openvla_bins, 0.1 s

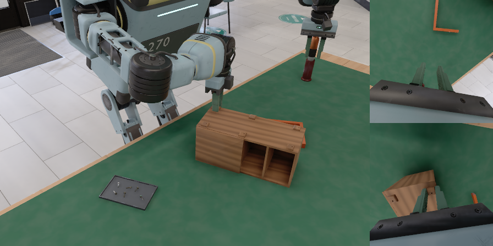R 108 -58 1122, 1 82 58, 43 -52 73, 20. L 459 -247 1211, 1 82 57, -94 -18 27, 29. Base. Camera 752, -1 -82 -58

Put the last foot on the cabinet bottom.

128 128 128 128 128 128 82 128 128 128 128 128 128 68 128 128 128
